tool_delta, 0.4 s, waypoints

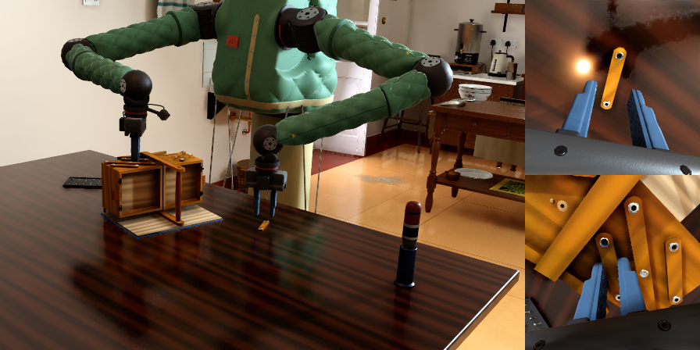R -346 460 1764, -1 100 0, 5 0 -100, 13. L 36 585 1698, 0 100 0, 97 0 -25, 34. Camera 631, 1 27 96, 100 -5 0

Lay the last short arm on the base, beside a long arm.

R500499504500500500487 L500500500
